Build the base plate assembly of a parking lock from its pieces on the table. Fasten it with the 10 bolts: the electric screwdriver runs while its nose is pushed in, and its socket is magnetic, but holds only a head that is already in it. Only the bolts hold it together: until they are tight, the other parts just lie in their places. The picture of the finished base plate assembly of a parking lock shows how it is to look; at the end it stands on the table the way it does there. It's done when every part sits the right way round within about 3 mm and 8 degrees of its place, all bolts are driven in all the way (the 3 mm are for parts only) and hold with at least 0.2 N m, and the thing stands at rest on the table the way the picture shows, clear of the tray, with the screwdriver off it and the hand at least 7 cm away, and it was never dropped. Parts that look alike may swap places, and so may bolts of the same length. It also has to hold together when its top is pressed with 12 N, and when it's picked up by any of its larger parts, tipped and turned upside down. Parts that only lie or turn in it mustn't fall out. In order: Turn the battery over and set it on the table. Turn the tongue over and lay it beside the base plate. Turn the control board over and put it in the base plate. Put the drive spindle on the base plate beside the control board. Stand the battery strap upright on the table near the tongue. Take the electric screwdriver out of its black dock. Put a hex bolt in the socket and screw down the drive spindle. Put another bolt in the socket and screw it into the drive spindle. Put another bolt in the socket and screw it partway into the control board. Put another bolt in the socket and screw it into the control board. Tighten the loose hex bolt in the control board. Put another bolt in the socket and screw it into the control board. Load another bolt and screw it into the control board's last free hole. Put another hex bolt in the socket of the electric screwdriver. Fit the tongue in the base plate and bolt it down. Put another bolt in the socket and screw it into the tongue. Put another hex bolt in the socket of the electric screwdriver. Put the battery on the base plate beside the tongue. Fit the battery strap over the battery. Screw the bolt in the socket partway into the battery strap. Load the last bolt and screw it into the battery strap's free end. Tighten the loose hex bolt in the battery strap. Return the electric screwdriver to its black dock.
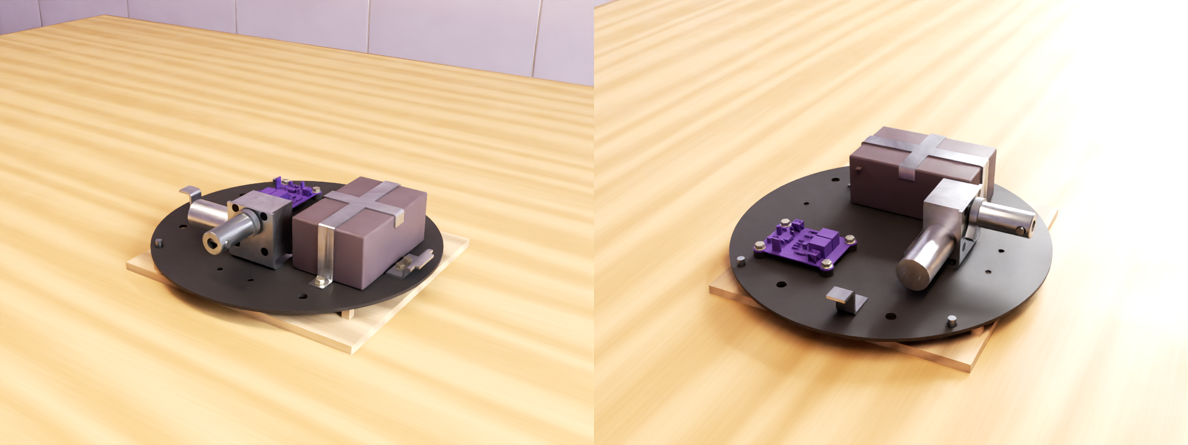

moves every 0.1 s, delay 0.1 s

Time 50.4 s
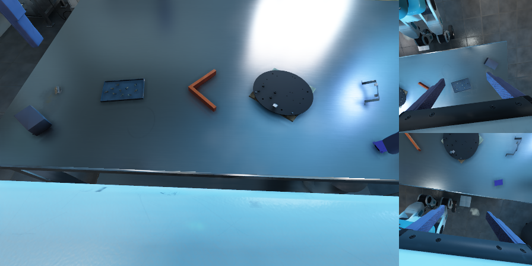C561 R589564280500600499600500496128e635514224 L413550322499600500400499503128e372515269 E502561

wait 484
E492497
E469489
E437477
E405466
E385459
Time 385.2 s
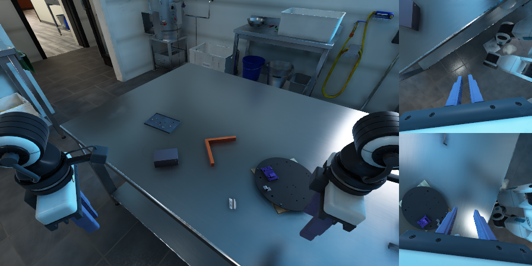C541 R561610297499600500450500413050e628532262 L438611297501600500550500413018e373523262 E500541

hold
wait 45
E494500
E476498
E448495
E416493
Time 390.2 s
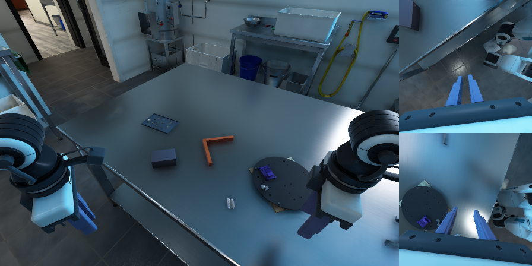C541 R559610299499600500453500412050e626532266 L435611295501600500553500415018e372523258 E498541

E387490
E365488
E352487
E350487
E358488
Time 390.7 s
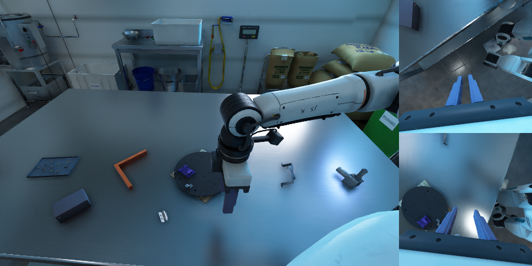C538 R508611320499600500513500401050e582533332 L409612246501600501592500461018e378525179 E463538

E376489
E402492
E435495
hold
hold
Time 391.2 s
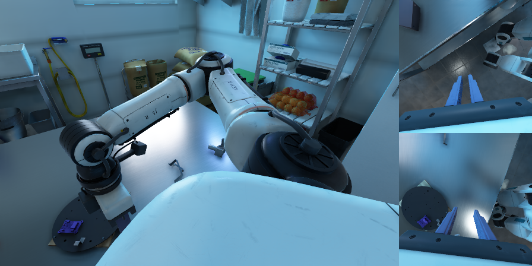C535 R451612306499600499570500428050e504534361 L417613188500600501597500524018e433526116 E426535

hold
hold
hold
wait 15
R501500502500501500485
R504500507500502500500
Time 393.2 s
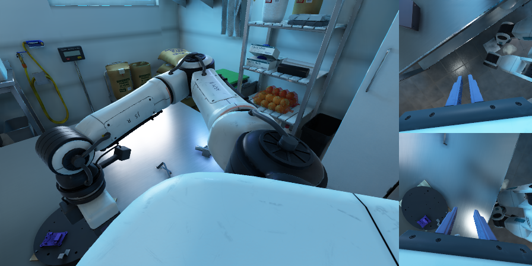C535 R448613304499600499573500432050e497534361 L419613184500600501596500529018e438526113 E423535

R509500515500505500500
R514502526500508500500
R518503535500511500500
R520504540500514500500
R520503543500515500500
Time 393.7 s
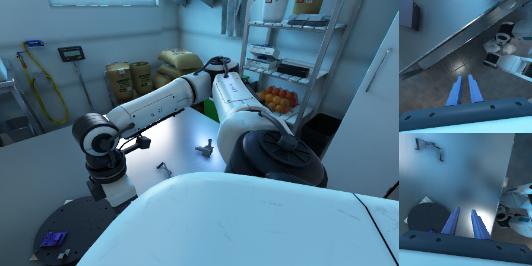C535 R454613317499600498562499422035e512537363 L419613184500600501596500529018e438526112 E423535

R519502546501515499500
R519500547501515499500
R521499546500515499500
R523499544500515500500
R522500543501515500500e531509490
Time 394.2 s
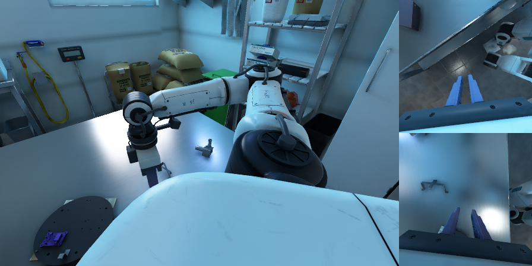C535 R465614343499600498536499407035e537541361 L419613184500600501596500529018e438526112 E423535

R522502543501515499500
R522503544501515499500
R523502545501515500500e519505491
R523501545501514500500 Le498496501
R522500545501514500500e510503494
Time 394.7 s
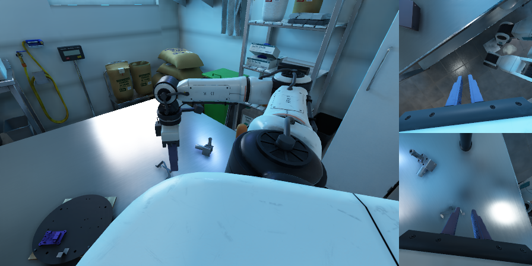C535 R478613368499600499508499400035e552542356 L419612184500600501596500529018e439525112 E423535

R522501546501515500500
R522501547500515499500
R522500547501515499500e498501501
R520502545501515500500
R520504543501515500500
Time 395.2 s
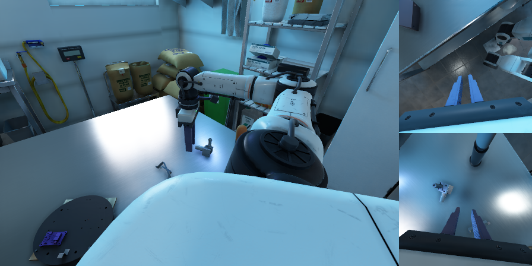C535 R490614394499600499479499402035e555544354 L419613184500600501596500529018e439526112 E423535

R518506540501513500500
R515507534501511499500
R511508525501508499500
R506508514502504500500
R502506506502502500500
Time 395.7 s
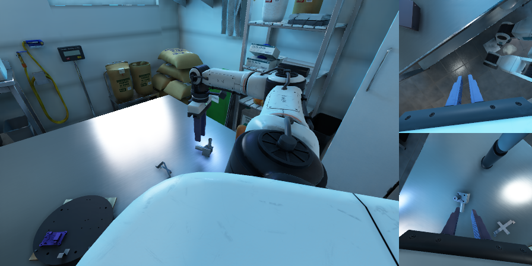C535 R499618412499600499459499409035e549543357 L419613184500600501596500529018e439526112 E423535

R501503502
hold
hold
hold
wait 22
R500502501
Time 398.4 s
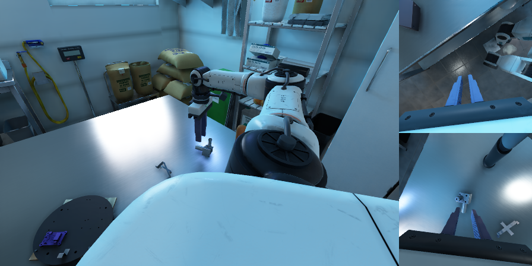C535 R499619413499600500458500409035e549543357 L419613184500600501596500529018e439526112 E423535

R501506503
R501512503
R500517503
R500522503
R500525502
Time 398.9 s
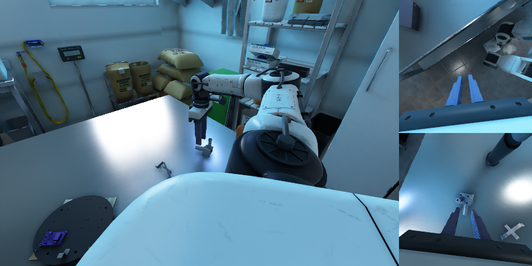C535 R499626415499600500458500409035e547542358 L419613184500600501596500529018e439526112 E423535

R500522500
R501518499e497504501
R500511499 Le499497501
R499505499e499501500
hold
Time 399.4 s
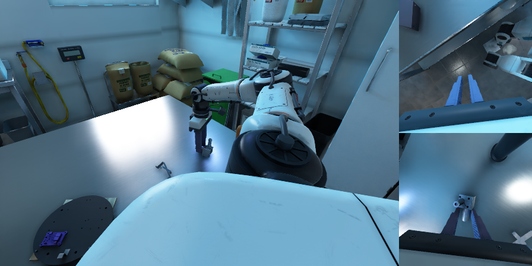C535 R499636415499600500458500409035e544543359 L419613184500600501596500529018e439526112 E423535

hold
hold
R500500500500500500465
hold
hold
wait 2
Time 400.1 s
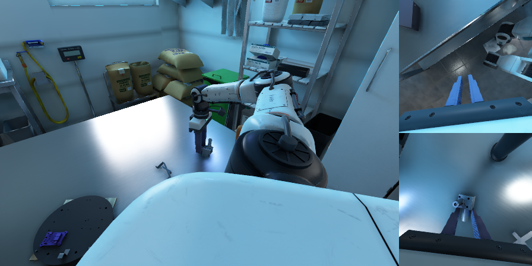C535 R499636414499600500458500409020e544543359 L419613184500600501596500529018e439526112 E423535

hold
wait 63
E501500
E513501
E537503
E568506
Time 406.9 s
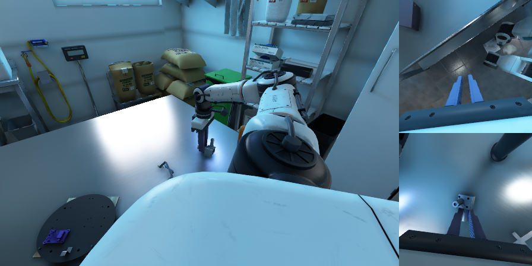C535 R510636414499600500453500412020e552543356 L417613188500600501597500523018e432526116 E427535

E599509
E625512
E643513
E650514
E647514
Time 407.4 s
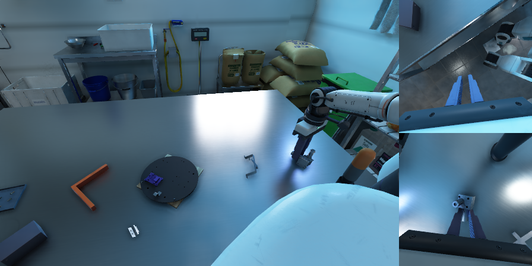C538 R611635378500600501412500452020e614542306 L408612241501600501594500466018e381524173 E460538

E634513
E612511
E582508
E549504
hold
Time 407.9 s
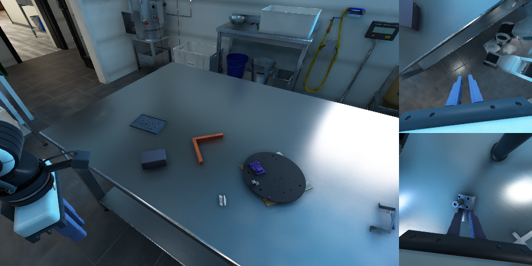C542 R679633278500600501401500517020e637541220 L436610296501600500553500415018e372523258 E498542

hold
hold
hold
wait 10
R500498500 L501500500500500500540
R500494500 L502499501500499499540
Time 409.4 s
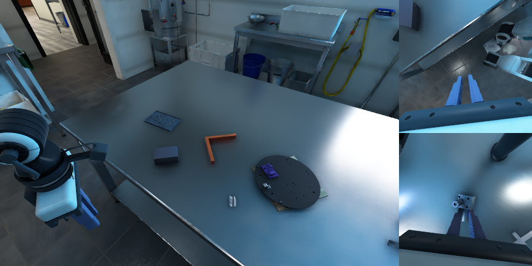C542 R680633272500600501402500520020e637541216 L438610298501600500550500413018e373523262 E500542

R500488500 L504498504500497497540
R499481500 L506497506500495496540
R498475500 L508496508500494495540
R499471500 L511494509499493494536
R496472501500498501500 L512494509499493493500
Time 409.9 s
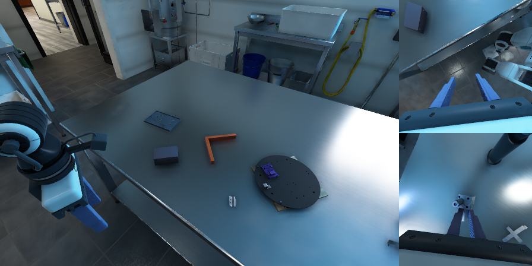C542 R680624272500600501402500520020e636541213 L441609301508600500557496418072e372523262 E500542

R490478503500495502500 L511494510500493493500
R483485505500491503500 L511494509499493493500
R475491508500487504500e499504498 L512494509499493493500
R469494510500484504500 L512494509499493493500
R466495512501483505500 L512494509499493493500
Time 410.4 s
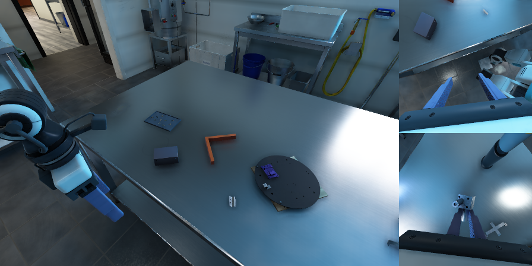C542 R669616276495600501400495500020e635542210 L448605307522597500567485428080e373524263 E500542

R465496511501483505500 L512494509498493494500
R465496511501483505500 L512494510498493494500
R466496510501483506500 L511494509498493493500
R467496509502482506500 L510493509498492493500
R467496510503482505500e500503502 L510493510498493493500
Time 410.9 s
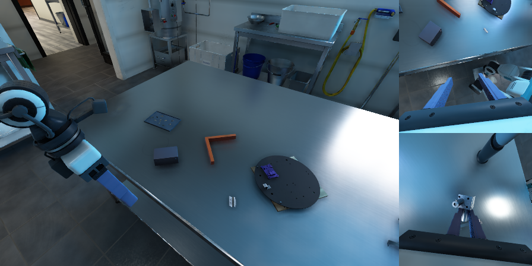C542 R650614282484599501407485466020e636541210 L455601312534594500574473439080e374525265 E500542

R467496511503483505500 L511493510498493493500
R467496511503483505500 L512493510497493493500
R466497509503483505500 L512494510497493493500
R466497509504483505500 L512494510497494494500
R466498510504483505500 L512494509497494494500
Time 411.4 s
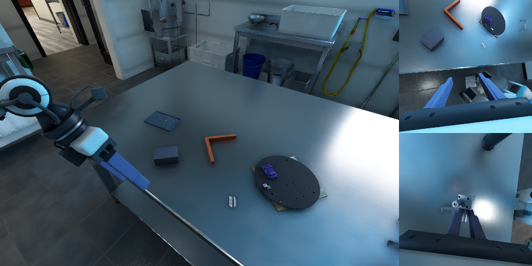C542 R632613286476597500423481439020e636542212 L461598317545589501577461449080e375526266 E500542

R467498511504484505500 L511494509497493493500
R468496511505484505500 L511494510497493493500e503499503
R468494511505483505500 L511493510496494493500
R468495510505483505500 L511491510496494493500
R467495511506484505500 L510492510496494493500
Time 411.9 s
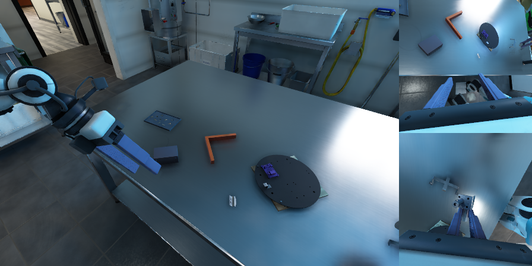C542 R614611292466594500449482416020e637540217 L467593323556583500577448462080e376525269 E500542

R466496511506484505500 L510494509496494494500
R466496511507484505500 L511494509496494494500
R465497510507484505500 L511494510496494493500
R465496510507484505500 L510494510496494493500
R467494510507485504500 L511493510495495493500
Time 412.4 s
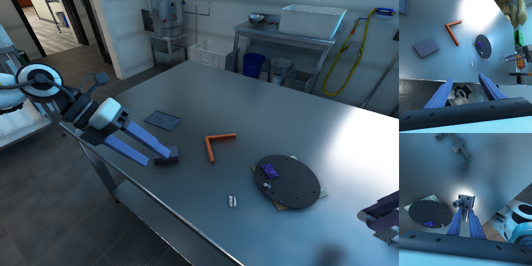C542 R594609298457590499480490403020e637539224 L473590328566575501573436476080e378527272 E500542

R467494510508485505500 L511493510495495493500
R467496512509485505500e499493518 L511492510495495493500
R467497512509485505500 L510492510495495494500
R467497510509485505500 L510493511495495494500
R468496510509485505500 L510494510495495493500
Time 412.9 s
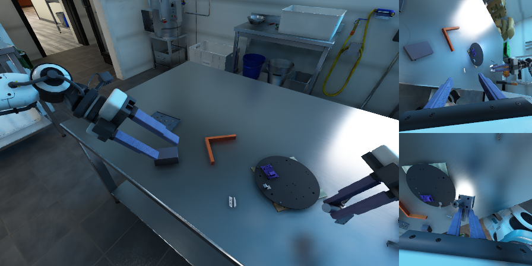C542 R574609304448585500512507401020e636537236 L479587335576566501565425491080e381530276 E500542

R469494511509485504500e496494521 L510494509495495494500
R468494511509486504500 L510497507496496496500
R467495511510486505500 L509499504498498497500
R466496511511486505500e494497522 L508502501499499498500
R467496511511486505500 L507503501e503506503
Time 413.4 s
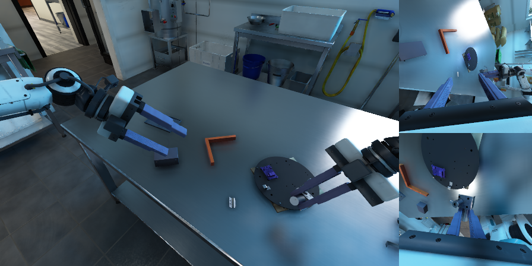C542 R557608310441581499536525410020e634536246 L484587338580560501560420500080e383533278 E500542

R467496510511486505500e492498522 L507504500
R466496510511487505500 L507504499e502504502
R465495510512487505500e490496523 L506503499
R466496509511487505500 L505507499
R468493512512487505500 L506504501
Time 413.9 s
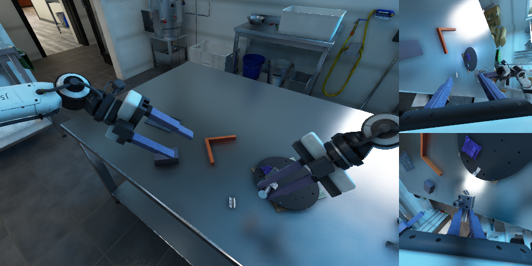C542 R536607316433575499555548432020e628537261 L488590338581559501559419500080e386535281 E500542

R468496510512487505500 L507506500
R468496510513488505500 L507505501
R468495510513488505500e487504520 L507505500
R468495512513488505500 L507504499
R468495512513489505500 L506503499
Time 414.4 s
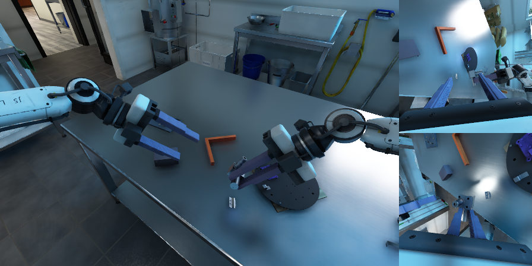C542 R518603321427568498563567461020e620538273 L492591338580559501559420500080e388535283 E500542

R467495511513489505500 L505502500
R467496511514489505500
R470496511513490505500 L501501500
R474496509512491505500e486507513
R479497506510493504500
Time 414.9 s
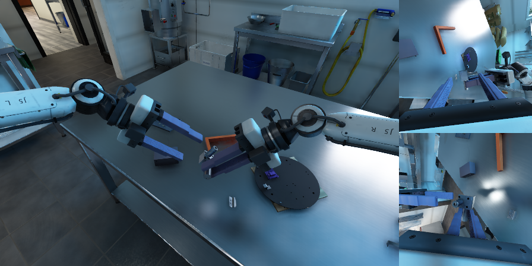C542 R502602327422562498562578489020e613543281 L494592338580559501559420500080e389535283 E500542

R486497504507496502500
R493498502504498501500
R498498501
hold
hold
hold
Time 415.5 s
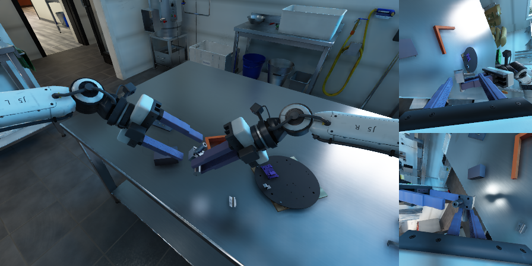C542 R496601328420560499560580500020e609544285 L494591338580559501559420500080e389535283 E500542

hold
hold
R500499500
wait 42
L501501499
L503502499499500499500
L508505499
L511507499
L511508499
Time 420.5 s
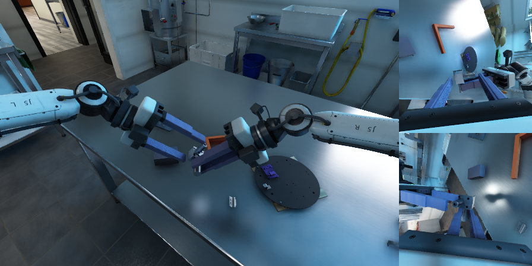C542 R496601328420560499560580500020e609544285 L496593338581559501559419500080e390536284 E500542

L510507499
L508505499
L505503500
L502502500
hold
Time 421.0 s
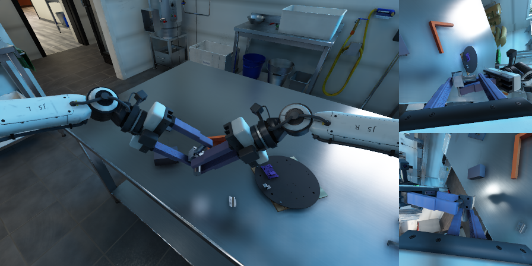C542 R496601328420560499560580500020e609544285 L501596338581559501559419501080e392538286 E500542

hold
L500499500500500500460
L500499500500500500460
L500499500500500500460
L500500500
L500500500500500500460
L500500500500500500490
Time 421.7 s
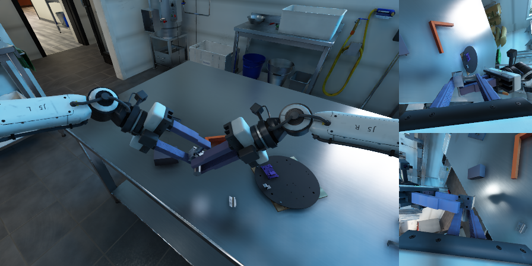C542 R496601328420560499560580500020e609544285 L501596337581559501559419501063e393538286 E500542

L500500500500500500490
L500500500500500500490
hold
hold
hold
hold
hold
R500499500
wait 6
R500499500500500500515
hold
hold
hold
R501501499
hold
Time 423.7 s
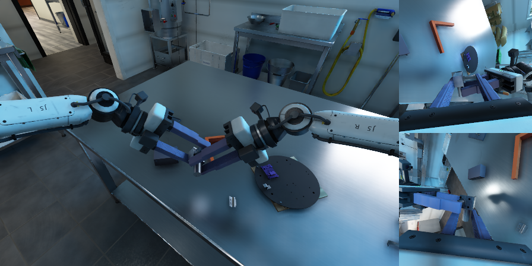C542 R496600329420560499560580500035e608544285 L501596337581559500559419501063e393538286 E500542

R503499499
R507496500
R513490500
R520485501
R521485501
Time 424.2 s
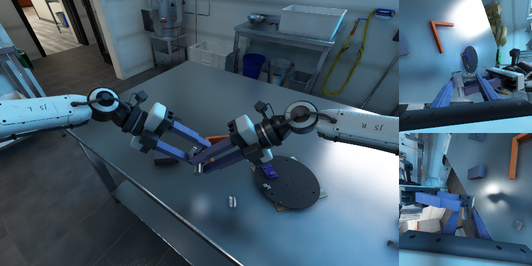C542 R499598328420560499560580500035e611543283 L501596337581559501559419501063e393538286 E500542

R517487500
R510492499
R504496499
hold
R500500500
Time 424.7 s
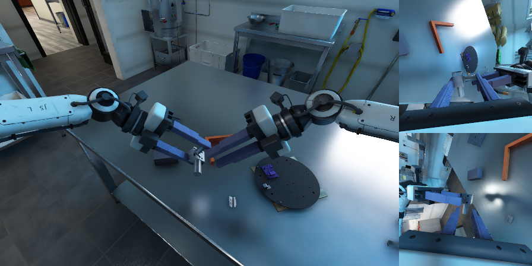C542 R507593329420560499560580500035e615541279 L501596338581559501559419501063e393538286 E500542

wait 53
E499500
E489500
E466500
E434499
E402498
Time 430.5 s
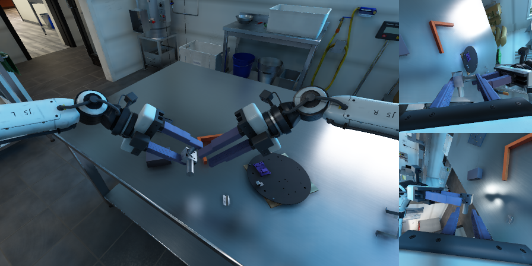C542 R499593329420560492560580505035e611541288 L492596337580559507559419505063e388538277 E495542

E377497
E363497
E362497
E374497
E398497
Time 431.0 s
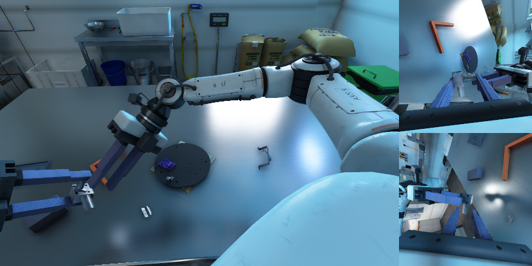C541 R431593301447560440540580544035e541542348 L420597303554559560539419544063e386538188 E452541

E431498
hold
hold
hold
hold
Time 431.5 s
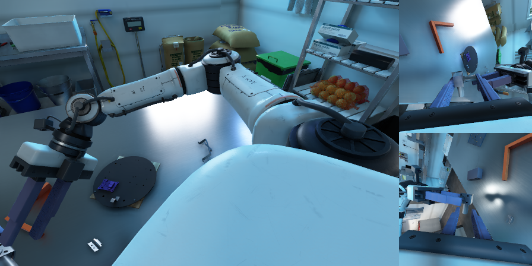C540 R416593283463560429529580553035e511542355 L405597282538559571527419552063e399538162 E438541

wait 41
R501500500500500500540
R504501504499502499540
R508503509499505496540
R515505517499509492540
R522505524498512488540
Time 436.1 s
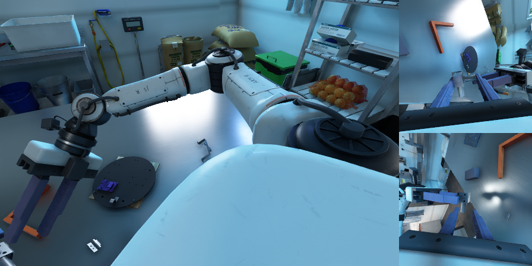C540 R418594286462561430535579550052e514542355 L405597281538559572527419552063e399538162 E438541

R528507531497516485540e532488505
R532509535497519483523
R534510537497520483500
R534511537497520483500
R534508537497520484500
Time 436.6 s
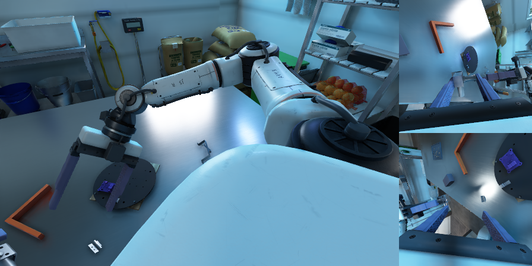C540 R435600304459569440571565527104e533539358 L405599281538559572527419552063e399539162 E438541

R534506537497521485500
R534507537496522486500
R534508537496522486500
R535510537496522486500e534505489
R534511536497523487500
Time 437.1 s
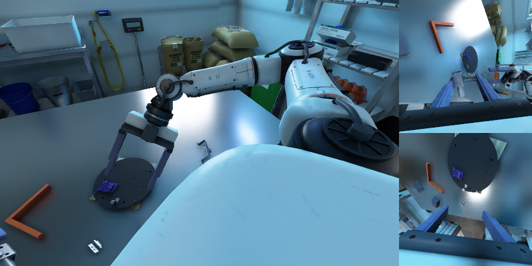C540 R455605328457578454590540484104e558538353 L405598282538559572527419552063e399539162 E438541

R534510536497523488500e531507487
R535509537496523489500 Le500498500
R534509538496524490500e526505486
R532510537496524490500 Le500498500
R530511537496524491500e519507487
